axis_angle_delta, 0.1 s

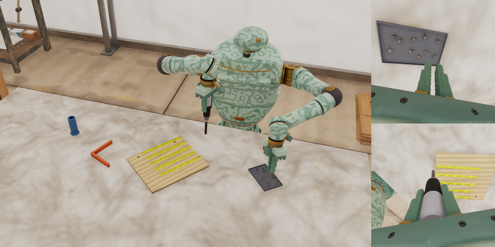R 540 -131 317, -1 0 -100, 89 -46 -1, 31. L 624 182 87, 24 1 -97, 81 54 21, 9. Base. Camera 1832 58 1240, -77 -17 -61, -22 98 0

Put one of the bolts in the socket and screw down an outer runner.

right position: 0.0 0.0 0.1; gripper: 2.1
left position: 0.3 -0.2 -0.4; rotation: -0.27 -0.19 0.94 22.3; gripper: 0.7
base: 0.0 0.0 0.0
